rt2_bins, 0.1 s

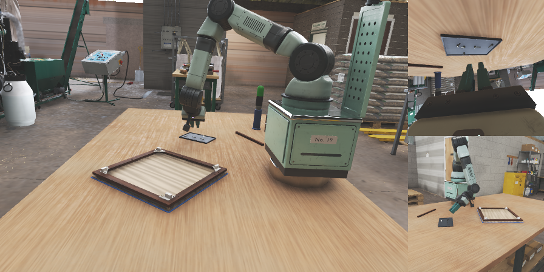R 358 -337 81, -10 -75 -66, 99 -13 -1, 13. Camera 373 879 396, -4 -96 -29, -100 3 5

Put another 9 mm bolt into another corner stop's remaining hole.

0 123 122 128 124 128 114 220
